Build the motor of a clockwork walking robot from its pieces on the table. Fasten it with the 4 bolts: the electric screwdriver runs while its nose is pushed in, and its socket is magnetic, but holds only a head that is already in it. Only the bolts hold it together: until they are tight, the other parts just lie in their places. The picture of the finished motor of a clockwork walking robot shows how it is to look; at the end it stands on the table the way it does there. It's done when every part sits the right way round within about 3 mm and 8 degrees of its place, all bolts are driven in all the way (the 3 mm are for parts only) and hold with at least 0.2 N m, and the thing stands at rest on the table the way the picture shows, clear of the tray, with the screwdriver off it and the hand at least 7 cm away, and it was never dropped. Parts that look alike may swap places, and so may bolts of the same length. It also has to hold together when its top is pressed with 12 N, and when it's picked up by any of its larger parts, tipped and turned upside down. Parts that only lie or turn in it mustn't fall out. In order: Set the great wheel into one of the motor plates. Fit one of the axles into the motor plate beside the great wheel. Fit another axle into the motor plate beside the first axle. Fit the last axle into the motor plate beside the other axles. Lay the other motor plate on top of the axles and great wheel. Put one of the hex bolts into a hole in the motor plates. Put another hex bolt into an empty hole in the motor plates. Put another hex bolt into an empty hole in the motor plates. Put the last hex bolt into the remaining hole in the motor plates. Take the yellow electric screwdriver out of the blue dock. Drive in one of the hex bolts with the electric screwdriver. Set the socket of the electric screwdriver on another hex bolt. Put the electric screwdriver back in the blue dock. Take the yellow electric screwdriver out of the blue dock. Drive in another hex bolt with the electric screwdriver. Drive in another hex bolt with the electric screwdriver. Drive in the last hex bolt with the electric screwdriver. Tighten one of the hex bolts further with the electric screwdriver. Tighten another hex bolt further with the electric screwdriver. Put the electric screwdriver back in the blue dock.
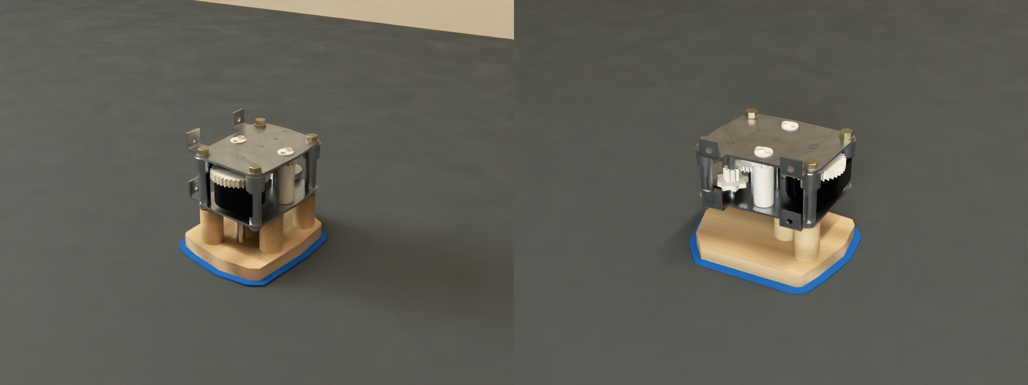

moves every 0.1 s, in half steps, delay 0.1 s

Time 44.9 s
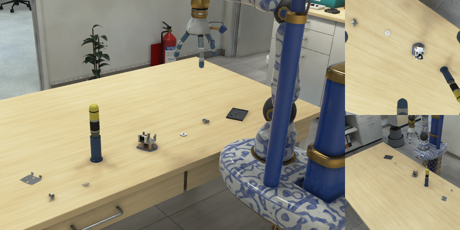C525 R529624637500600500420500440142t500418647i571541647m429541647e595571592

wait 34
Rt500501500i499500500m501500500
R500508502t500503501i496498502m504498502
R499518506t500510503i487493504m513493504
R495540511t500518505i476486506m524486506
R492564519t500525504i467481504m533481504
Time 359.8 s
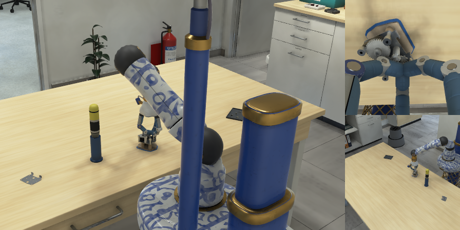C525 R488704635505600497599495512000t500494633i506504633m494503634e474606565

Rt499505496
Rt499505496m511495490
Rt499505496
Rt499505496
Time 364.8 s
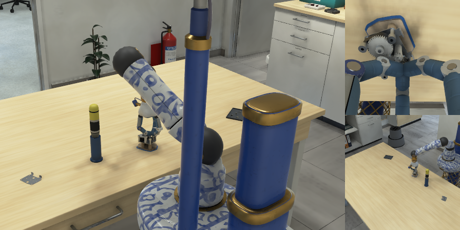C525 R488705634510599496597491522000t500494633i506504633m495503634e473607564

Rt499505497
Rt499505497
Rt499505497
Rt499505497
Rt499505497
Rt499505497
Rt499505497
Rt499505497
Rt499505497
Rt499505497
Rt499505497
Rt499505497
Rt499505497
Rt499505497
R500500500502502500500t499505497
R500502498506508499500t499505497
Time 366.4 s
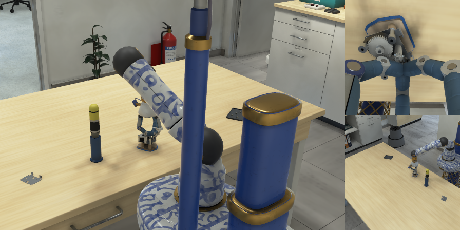C525 R488705634510599496597491522000t500494633i506504633m495503634e473607564

R502502498506510499500t499505497
Rt499505497
R500502500t499505497
Rt499505497
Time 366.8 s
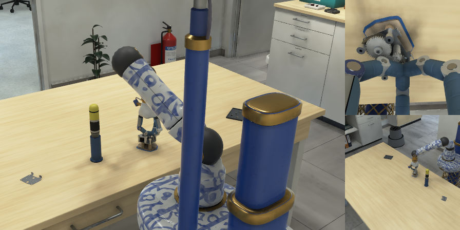C525 R489705634510599499598490517000t500494633i506504633m495503634e472606563

Rt499505497
Rt499505497
Rt499505497
Rt499505497
Rt499505497
Rt499505497
Rt499505497
Rt499505497
Rt499505497i490496493
Rt499505497
Rt499505497
Rt499505497
Rt499505497
Rt499505497
Rt499505497
Rt499505497
Rt499505497
Rt499505497
Rt499505497
Rt499505497
Rt499505497
Rt499505497
Rt499505497
Rt499505497
R498500500506506493500t499505497
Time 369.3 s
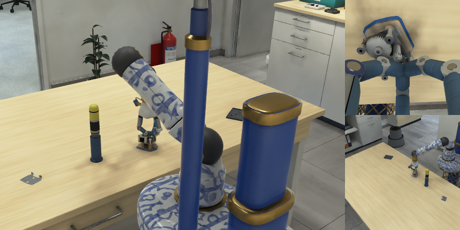C525 R489705634510599499598490517000t500494633i506504633m495503634e472606563

R496500499512512484500t499505497e464522468
R497498497513510487500t499505497
R498498498511504498500t499505497m511494490
R502500500505502505500
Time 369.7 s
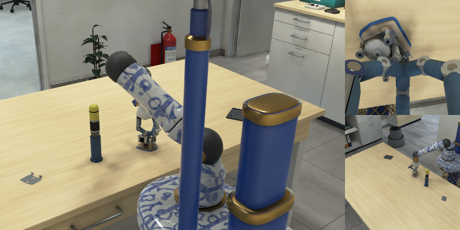C525 R488705634518598504598482510000t500494633i506504633m495504634e467609558

R502500500500500508500
R500500502
R500502500498500502500
R500504500
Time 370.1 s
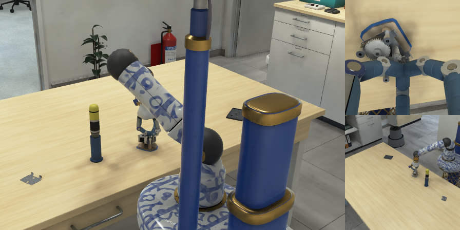C525 R488705634513599506599486510000t500494633i506504633m494503634e469607558

hold
Rt499505497
Rt499505497
Rt499505497
Rt499505497
Rt499505497
Rt499505497
Rt499505497
Rt499505497
Rt499505497
Rt499505497
Rt499505497
Rt499505497
Rt499505497
Rt499505497
Rt499505497
Rt499505497
Rt499505497
Rt499505497
Rt499505497
Rt499505497
Rt499505497
Rt499505497
Rt499505497
Rt499505497
Rt499505497i490496492
R500502500500498500500t499505497
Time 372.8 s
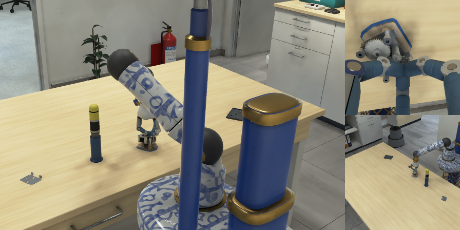C525 R488705634513599505599486509000t500494633i506504633m494504634e469607559

R500500500493494503500t499505497
R500498500485490503500t499505497
R500498502487490501500t499505497
Rt499505497
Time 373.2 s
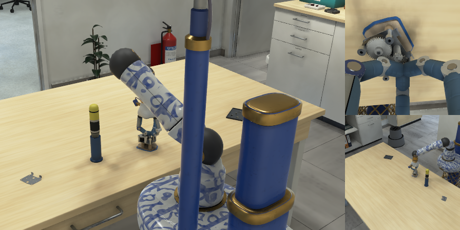C525 R488705634512599499598488515000t500494633i506504633m494503634e470607561

Rt499505497
Rt499505497
Rt499505497
Rt499505497
Rt499505497
Rt499505497
R500500500498500500500t499505497
Rt499505497
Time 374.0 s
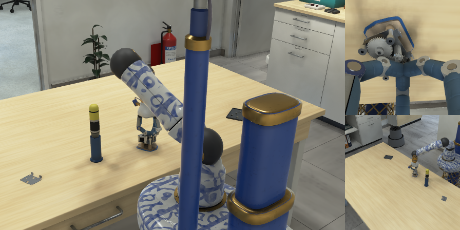C525 R488705634512599498598488517000t500494633i506504633m494503634e471607562

Rt499505497
Rt499505497
Rt499505497
Rt499505497
Rt499505497
Rt499505497
Rt499505497
Rt499505497
Rt499505497
Rt499505497
Rt499505497
Rt499505497
Rt499505497
Rt499505497
Rt499505497
Rt499505497
Rt499505497
Rt499505497
Rt499505497
R500504500t499505497
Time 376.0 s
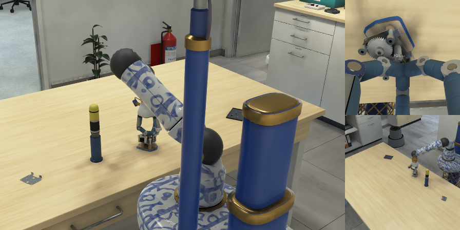C525 R488705634512599498598488517000t500494633i506504633m494503634e471608563

Rt499505497
Rt499505497
Rt499505497
Rt499505497
Rt499505497
Rt499505497
Rt499505497
Rt499505497
Rt499504497
Rt499504497
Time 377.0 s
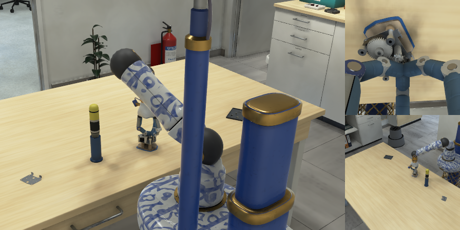C525 R488705634512599498598488517000t500494633i506504633m494503634e471608563

Rt499505497
Rt499505497
Rt499505497
Rt499505497
Rt499505497
Rt499505497
Rt499505497
Rt499505497
Rt499505497
Rt499505497
Rt499505497
Rt499505497
Rt499505497
Rt499505497
Rt499505497
Rt499505497
Rt499505497
R500502500500498500500t499505497
R500500500497494503500t499505497
R500500500495492505500t499504497
R502500500494494507500t499505497
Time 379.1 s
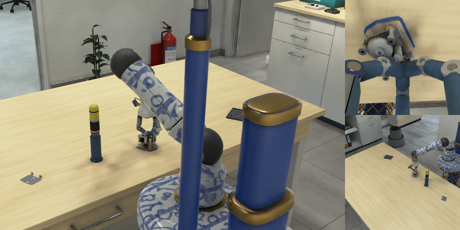C525 R488705634511599497598489519000t500494633i506504633m494503634e471608563

R500500500495498505500t499505497
R500500500500500500500t499505497
R498500500505500495500t499505497
R498500498t499505497
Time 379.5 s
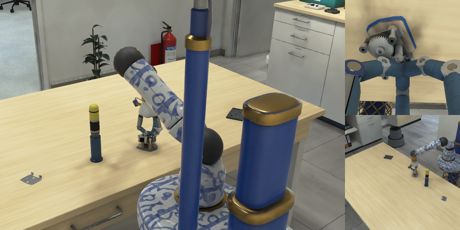C525 R488705634509599495597492521000t500494633i506504633m494503634e473607565

R500502500500500498500t499505497
Rt499504497
R500502500t499504497
Rt499504497
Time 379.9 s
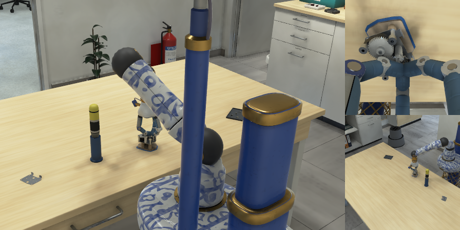C525 R488705634511599497597490521000t500494633i506504633m495503634e472607564

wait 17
Rt499504497
Rt499504497
hold
hold
hold
hold
hold
Rt499504498i491496494m511495491
Rt500503499i493497495m508496493
Rt500502499i494498496m507497494
R500500500i495498497m505497495
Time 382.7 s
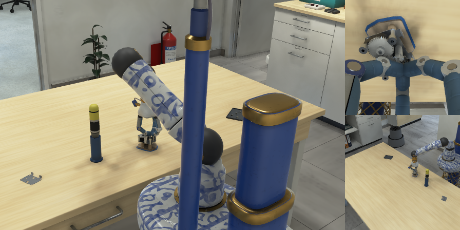C525 R488705634511599497597490521000t500494633i506504633m495503634e472607564

Rt500501499i497498498m504498497
Rt500501500i499499499m501499499
Rt500499500i501500500m499500500
Rt500498500i501501500m499501500
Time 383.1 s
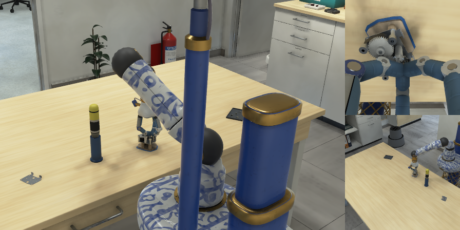C525 R488705634511599497597490521000t500494633i506504633m494503634e472607564

Rt500497500i502501500m498501500
Rt500496500i502501500m497502500
hold
Rt500497501
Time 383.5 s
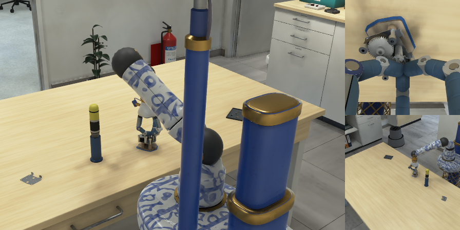C525 R488705634511599497597490521001t500492632i508505633m493505634e472607564

Rt500497501
hold
R500498500
R500496500t500498502
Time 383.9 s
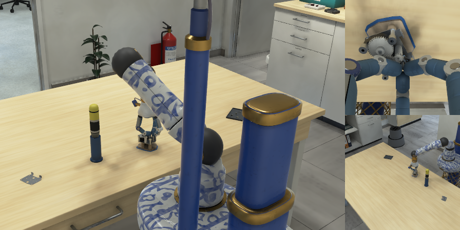C525 R488705634511599497597490521004t500490632i508506633m491506634e472607564

R500490500t500495502i503502500m497502500
R500480500t500494500i506503500m494503499
R500472498t500499499i503501500m498501499
R502474498t500496499i506503500m495503500
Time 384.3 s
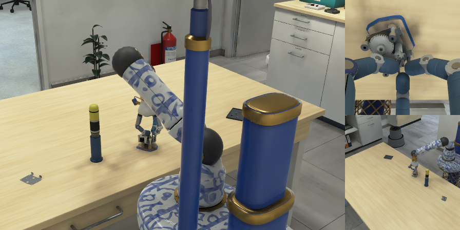C525 R488703634511599497597490521011t500485634i511507633m489507633e472606563

R502482500t500491500i509505500m491505500
R500492502t500490500
hold
hold
